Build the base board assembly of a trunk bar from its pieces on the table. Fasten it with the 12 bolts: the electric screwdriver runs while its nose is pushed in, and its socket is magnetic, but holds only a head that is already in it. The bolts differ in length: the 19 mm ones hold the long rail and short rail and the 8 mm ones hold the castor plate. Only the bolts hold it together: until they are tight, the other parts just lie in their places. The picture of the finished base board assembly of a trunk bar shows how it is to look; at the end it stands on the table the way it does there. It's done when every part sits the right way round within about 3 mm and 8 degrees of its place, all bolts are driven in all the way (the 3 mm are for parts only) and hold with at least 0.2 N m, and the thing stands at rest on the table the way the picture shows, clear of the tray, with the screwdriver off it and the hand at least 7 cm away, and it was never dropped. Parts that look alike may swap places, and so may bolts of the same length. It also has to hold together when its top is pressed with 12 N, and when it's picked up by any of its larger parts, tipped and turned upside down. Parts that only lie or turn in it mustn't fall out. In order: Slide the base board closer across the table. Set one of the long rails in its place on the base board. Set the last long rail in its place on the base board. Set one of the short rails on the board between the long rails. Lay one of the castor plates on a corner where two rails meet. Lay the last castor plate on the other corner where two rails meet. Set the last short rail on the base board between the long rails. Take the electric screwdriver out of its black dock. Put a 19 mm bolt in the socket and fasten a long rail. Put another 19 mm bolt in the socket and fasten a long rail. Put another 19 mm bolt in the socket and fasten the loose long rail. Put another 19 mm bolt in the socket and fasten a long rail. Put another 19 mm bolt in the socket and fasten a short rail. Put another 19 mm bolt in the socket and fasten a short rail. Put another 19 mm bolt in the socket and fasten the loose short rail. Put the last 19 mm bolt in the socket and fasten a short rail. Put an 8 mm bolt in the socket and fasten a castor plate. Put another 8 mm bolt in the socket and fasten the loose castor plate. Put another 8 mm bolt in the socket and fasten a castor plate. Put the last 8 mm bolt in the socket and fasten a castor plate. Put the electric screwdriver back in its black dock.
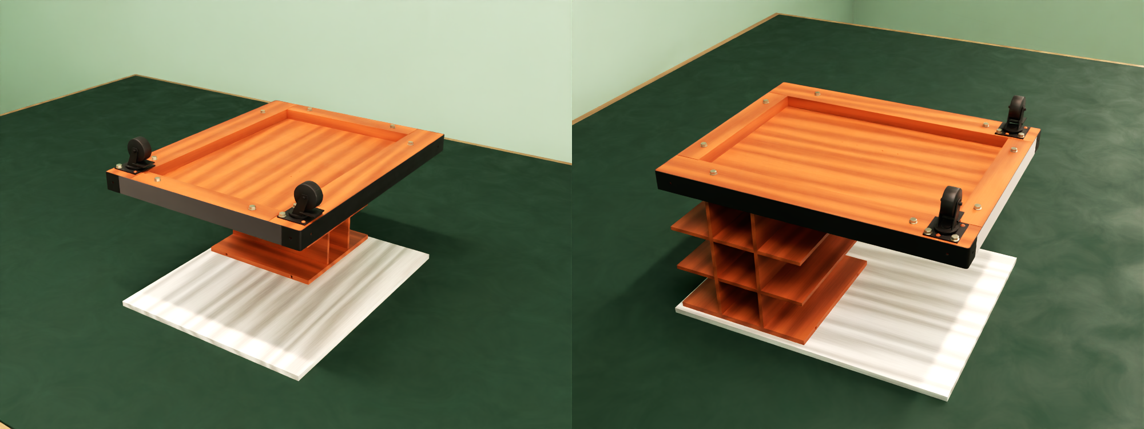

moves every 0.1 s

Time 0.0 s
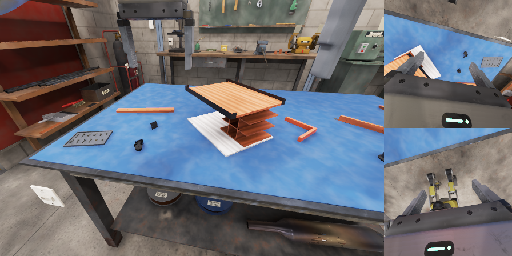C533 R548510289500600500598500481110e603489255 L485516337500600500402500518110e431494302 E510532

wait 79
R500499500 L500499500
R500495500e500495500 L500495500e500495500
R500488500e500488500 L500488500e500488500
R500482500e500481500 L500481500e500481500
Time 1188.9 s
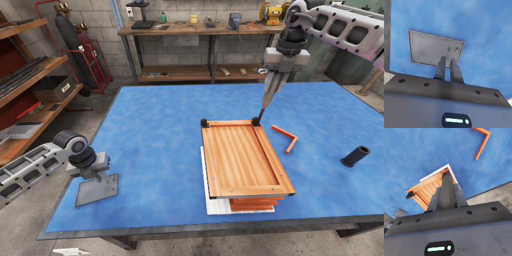C546 R570572367501600501597499478029e592524299 L416639321500600500596500527012e388575255 E500545

hold
hold
hold
hold
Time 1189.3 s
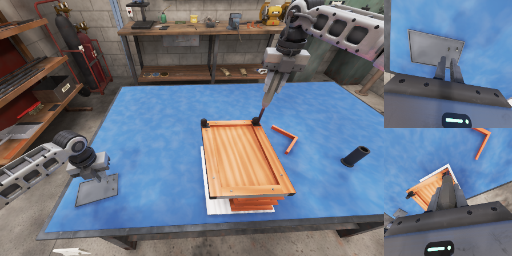C546 R570572367501600501597499478029e592524299 L416639321500600500596500527012e388575255 E500545

hold
hold
hold
hold
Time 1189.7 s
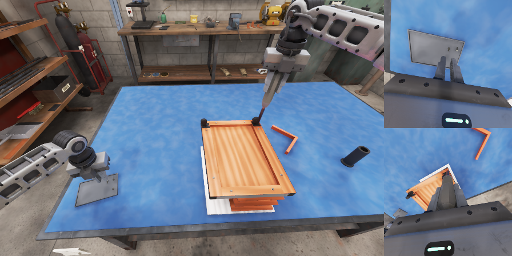C546 R570572367501600501597499478029e592524299 L416639321500600500596500527012e388575255 E500545

hold
hold
hold
hold
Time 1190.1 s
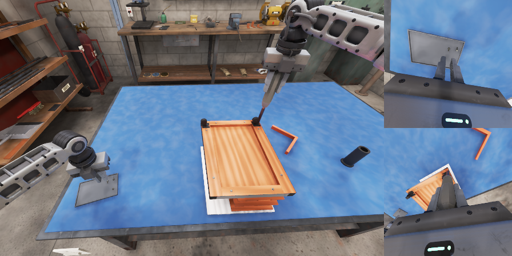C546 R570572367501600501597499478029e592524299 L416639321500600500596500527012e388575255 E500545

hold
hold
hold
hold
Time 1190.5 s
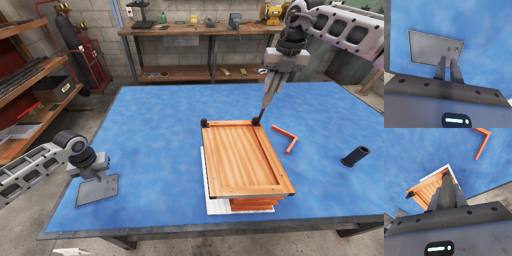C546 R570572367501600501597499478029e592524299 L416639321500600500596500527012e388575255 E500545

hold
hold
hold
hold
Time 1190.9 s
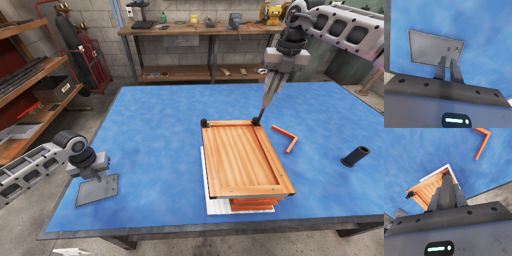C546 R570572367501600501597499478029e592524299 L416639321500600500596500527012e388575255 E500545

hold
hold
hold
hold
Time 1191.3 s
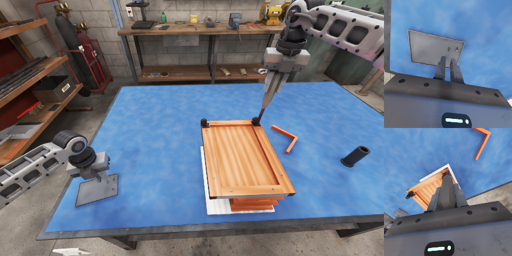C546 R570572367501600501597499478029e592524299 L416639321500600500596500527012e388575255 E500545

L501501501
L501507501
L500513501
L500517500500499500500
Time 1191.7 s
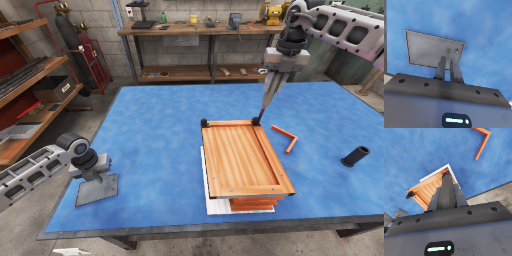C546 R570572367501600501597499478029e592524299 L416642321501600500596500527012e389576255 E500545

L500517500
L500515501
L500511501
L499509501
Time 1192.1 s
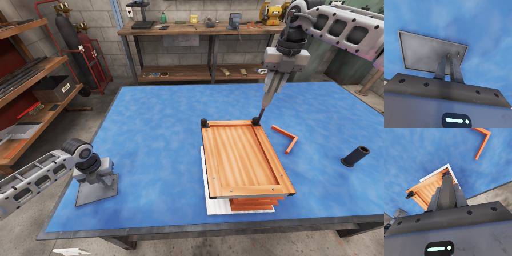C546 R570572367501600501597499478029e592524299 L416648321501600500596500528012e391578255 E500545

L499508501
L499506501
L500504500
hold
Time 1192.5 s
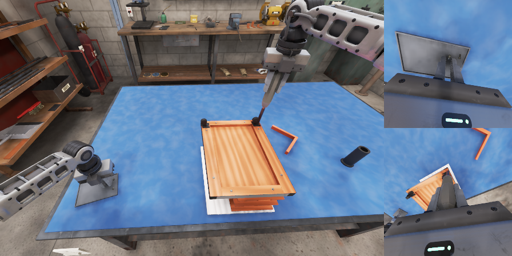C546 R570572367501600501597499478029e592524299 L416650321500600500596500528012e391579255 E500545

hold
hold
hold
hold
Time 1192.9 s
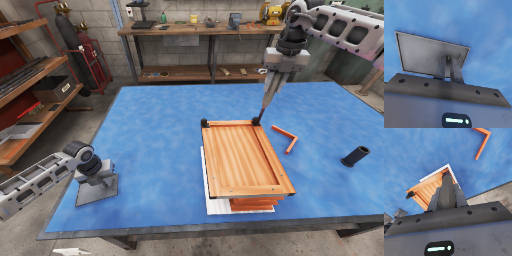C546 R570572367501600501597499478029e592524299 L416650321501600500596500528012e391579255 E500545

hold
hold
hold
hold
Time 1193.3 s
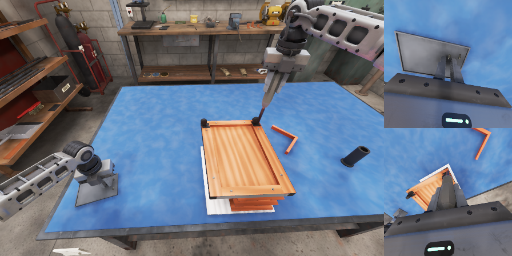C546 R570572367501600501597499478029e592524299 L416650321501600500596500528012e391579255 E500545

hold
hold
hold
hold
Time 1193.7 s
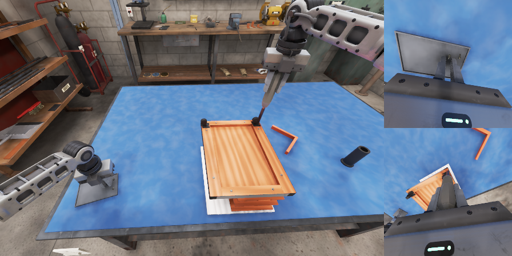C546 R570572367501600501597499478029e592524299 L416650321500600500596500528012e391579255 E500545

hold
hold
hold
hold
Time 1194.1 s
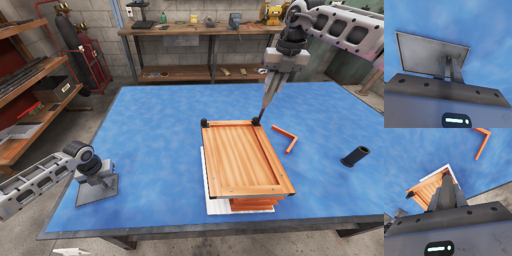C546 R570572367501600501597499478029e592524299 L416650321500600500596500528012e391579255 E500545

L500500501500500500496
hold
hold
hold
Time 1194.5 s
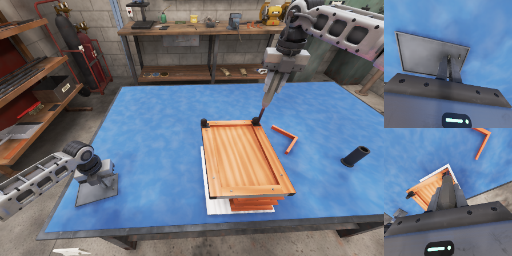C546 R570572367501600501597499478029e592524299 L416650321501600500596499528007e391579255 E500545

hold
L499501502
L499501502500500501504
L500502502500500500504
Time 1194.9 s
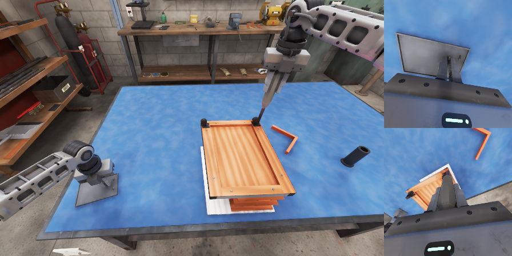C546 R570572367501600501597499478029e592524299 L416650321500600500596500528011e391579256 E500545

L500503501500500500504
L500503501500500500497
hold
hold
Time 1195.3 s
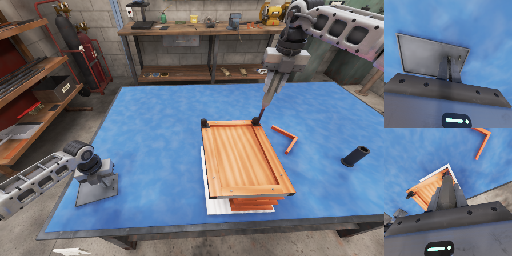C546 R570572367501600502597500478029e592524299 L415650322500600500596500528005e391579256 E500545

hold
hold
hold
hold
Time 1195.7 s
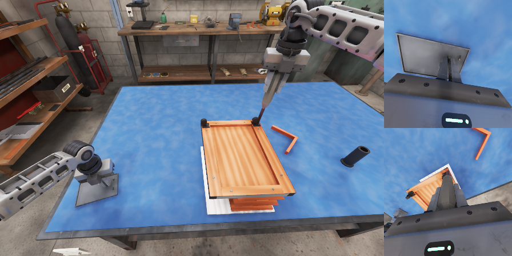C546 R570572367501600502597500478029e592524299 L415650322500600500596500528005e391579256 E500545

hold
hold
hold
hold
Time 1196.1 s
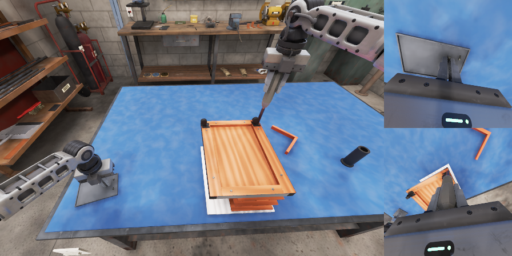C546 R570572367501600502597500478029e592524299 L415650322500600500596500528005e391579256 E500545

hold
hold
hold
L501503500500500500497
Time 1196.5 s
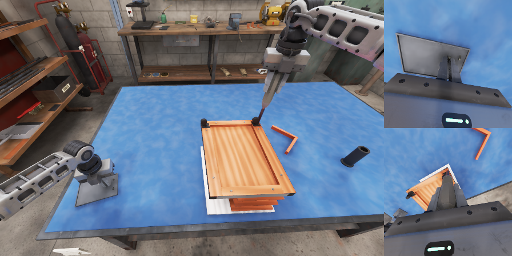C546 R570572367501600502597500478029e592524299 L415650322500600500596500528005e391579256 E500545

hold
hold
R500508500
hold
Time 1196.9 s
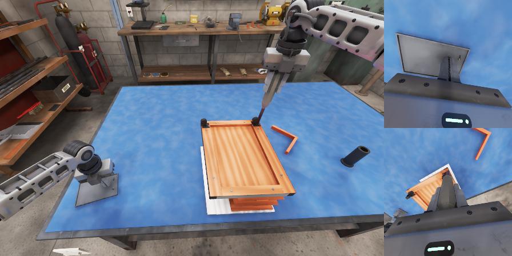C546 R570572367501600502597500478029e592524299 L416650322500600500596500528002e391579256 E500545

L500503500500500500504
hold
hold
hold
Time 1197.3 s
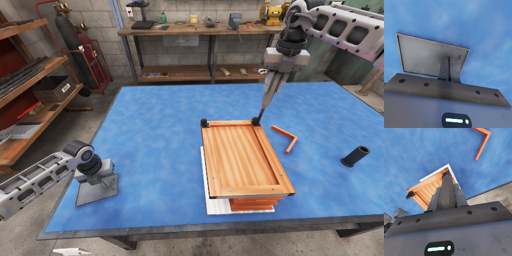C546 R570572367501600502597500478029e592524299 L416650322500600500596500528002e391579256 E500545

hold
hold
hold
hold
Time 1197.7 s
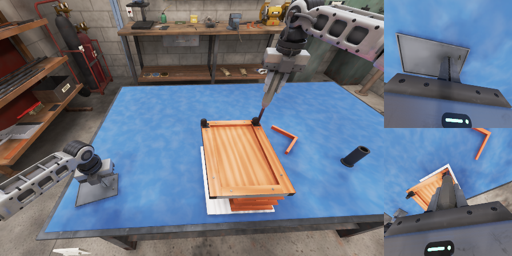C546 R570572367501600502597500478029e592524299 L416650322500600500596500528002e391579256 E500545

hold
hold
hold
hold
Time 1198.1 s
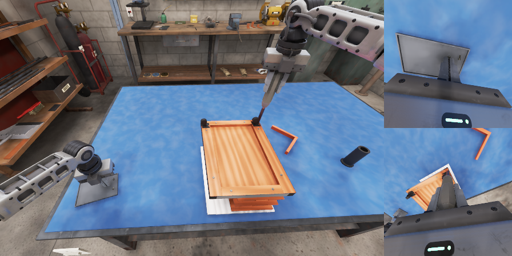C546 R570572367501600502597500478029e592524299 L416650322500600500596500528002e391579256 E500545

hold
hold
hold
hold
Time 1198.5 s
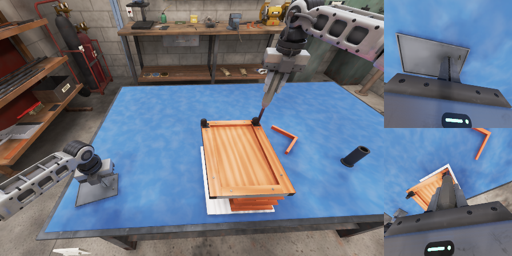C546 R570572367501600502597500478029e592524299 L416650322500600500596500528002e391579256 E500545

hold
L500496500499499500500
L501488500499498499500
L505479501500491497500
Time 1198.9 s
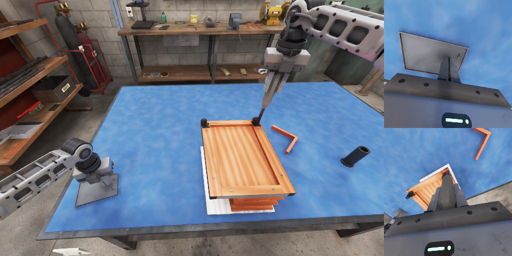C546 R570572367501600501597499478029e592524299 L416647321501600500595499531002e391578256 E500545

L511476500499482494500
L517481500498473492500
L520489501497467490500
L523495501495464489500
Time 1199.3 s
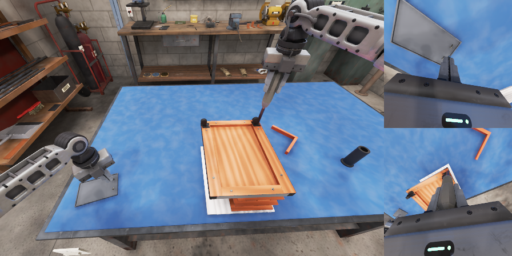C546 R570572367501600501597500478029e592524299 L422640321512599500578491562002e391578254 E500545

L523498501493464488500e513513495
Re501506500 L524500500492464488500
L523500500491464489500
L523499500489465489500
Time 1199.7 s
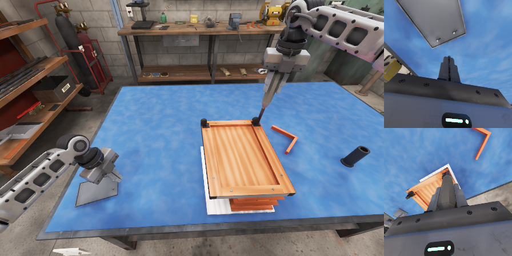C546 R570572367501600502597499478029e592525299 L433639321531595500527491596002e396584252 E500545

L523498502488465489500
L523499502486466489500
L522499502485467489500
L522499501483467489500
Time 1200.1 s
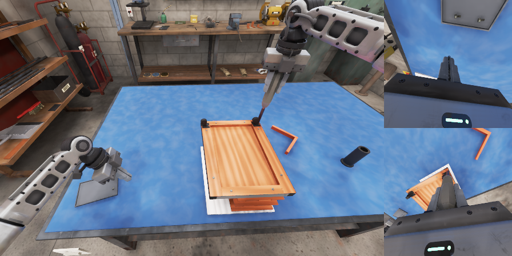C546 R570572367501600501597500478029e592525299 L443638322546589500478512597002e402590251 E500545

L522499502482467488500
L522499502481468488500
L522498500479470489500
L521498499478471489500
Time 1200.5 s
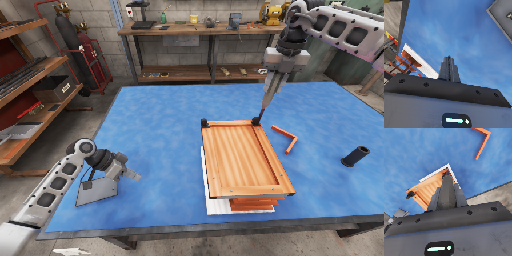C546 R570572367501600501597500478029e592525299 L451638322559581500446540574002e408594251 E500545

L521498500477471489500e520509497
L521498501475472489500
L522498501474473489500
L522498501474475489500
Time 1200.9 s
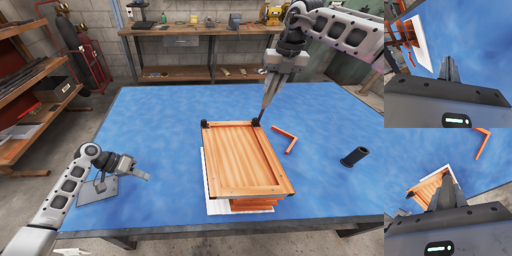C546 R570572367501600501597500478029e592525299 L461637322573569500433571521002e417599250 E500545

L521498501473476488500
L521498501471477488500
L521499501470478489500
L521498501469479489500
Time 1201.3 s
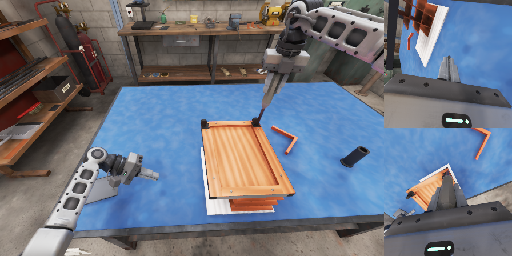C546 R570572367501600501597500478029e592525299 L469636322582557499445580474002e424601250 E500545

L521497501469480489500
L521497501468482489500
L521497501467483489500
L521497501466485489500
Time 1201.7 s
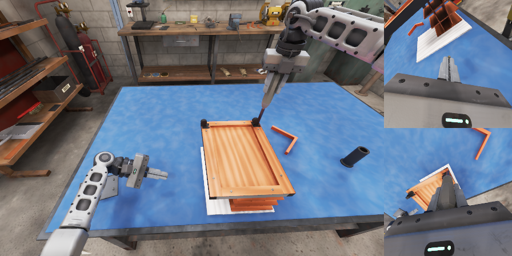C546 R570572367501600501597500478029e592525299 L479635322592540500474558423002e432603250 E500545

L521498500466486489500
L520497501465488489500
L520498500465489489500
L516498501471492491500
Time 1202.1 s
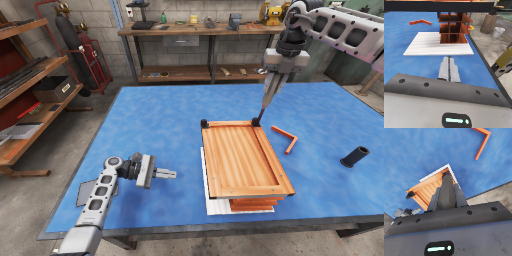C546 R570572367501600501597500478029e592525299 L487633321597525499495515401002e439604252 E500545

L512500501479494494500
L506500502488497496500
hold
L500500501
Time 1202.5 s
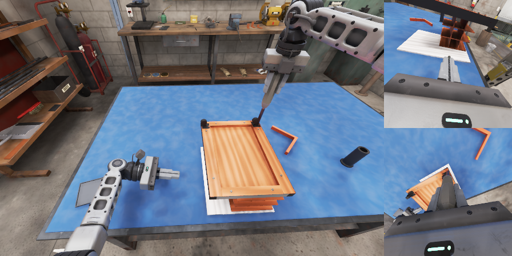C546 R570572367501600501597500478029e592525299 L489633322598520500500500400002e441604253 E500545

hold
hold
hold
hold
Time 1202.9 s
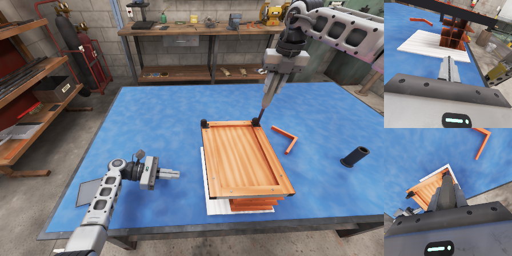C546 R570572367501600501597500478029e592525299 L490633322598520500499500400002e441604253 E500545

hold
hold
hold
hold
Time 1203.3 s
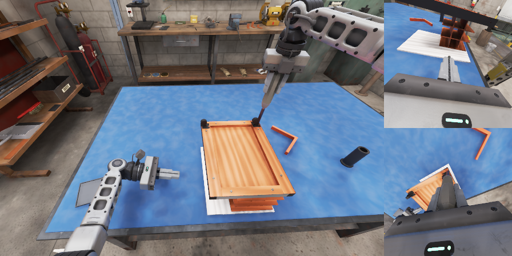C546 R570572367501600501597500478029e592525299 L489633322598520500499500400002e441604253 E500545

R500506501
R500499501
R500490501
R500482501 L500500500
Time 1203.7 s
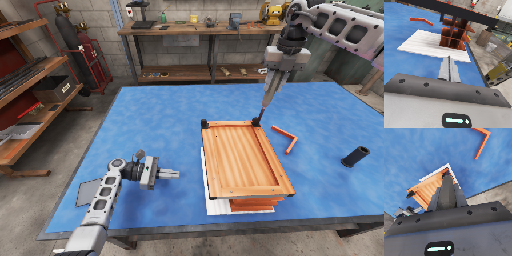C546 R570571367501600501597500478029e591524299 L489633322598520499499500400002e441604252 E500545

R499472499
R496464497
R489465493
R476477486
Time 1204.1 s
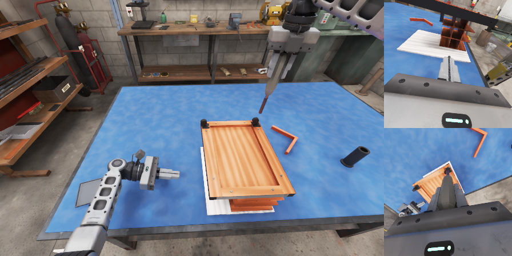C546 R568558366500600501597500477029e590518299 L489633321598520499499500400002e441604252 E500545

R464491478
R459498474
R458499473
R458499474
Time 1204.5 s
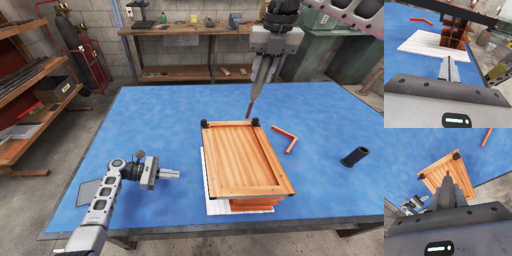C546 R552556356501600501597500478029e591517298 L489633321598520499499500400002e441604252 E500545

R456499475
R456500475
R455501475
R455500475
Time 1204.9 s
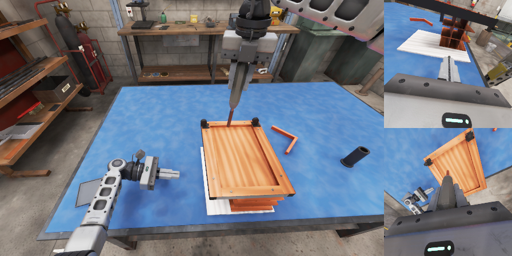C546 R530556344500600501597500478029e587517300 L489633321598520499499500400002e441604252 E500545

R455499475
R455499475
R455499475
R456499474
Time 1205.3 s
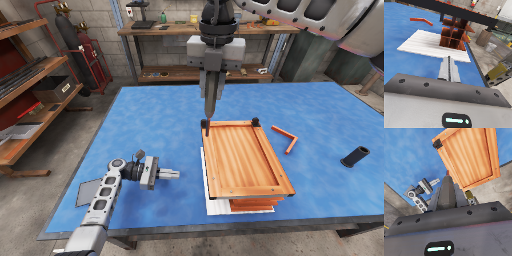C546 R511556334500600501597500477029e577516303 L489633321598520499499500400002e441604252 E500545

R457500473
R457502473
R460508476
R469522482
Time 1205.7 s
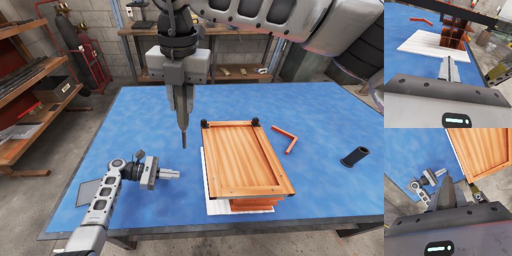C546 R495558324500600501597500478029e564515306 L489633321598520499499500400002e441604252 E500545

R479536488
R490544494
R497545497e500519503
R499540499
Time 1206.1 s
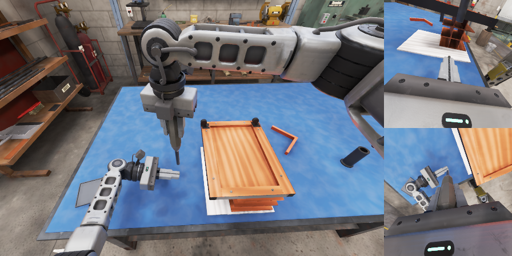C546 R490578321500600500597500478029e560524307 L489634321598520499499500400002e441604252 E500545

R499533500
R499524500
R500515499
hold
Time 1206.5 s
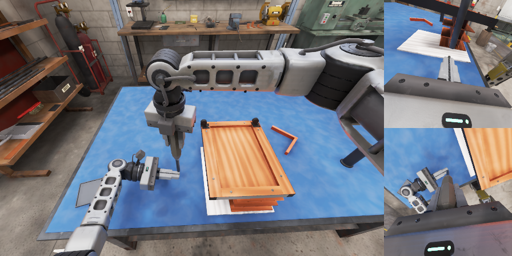C546 R489587321500600500597500478029e560529308 L489634321598520499499500400002e441604252 E500545

R501501499
hold
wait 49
R500500500
R499503500
